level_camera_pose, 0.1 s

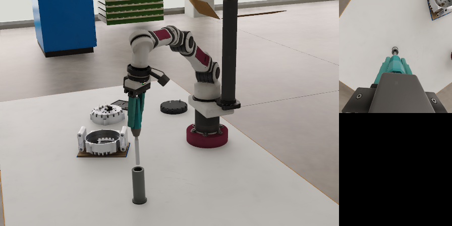R -116 524 1289, -13 99 7, 51 0 86, 31. Camera 1561, -1 36 93, 100 2 0
R471631572487599507551500586031

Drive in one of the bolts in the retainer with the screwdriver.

R471631572487599508551500586000
